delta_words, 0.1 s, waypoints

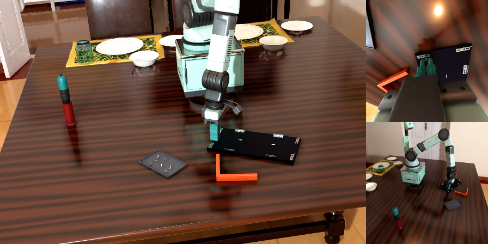R 57 900 1491, -4 100 2, 36 0 93, 6. Camera 947, -3 49 87, 100 6 0

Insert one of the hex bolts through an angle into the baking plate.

R right 1 down 16 near 1 tipright 1 close 6
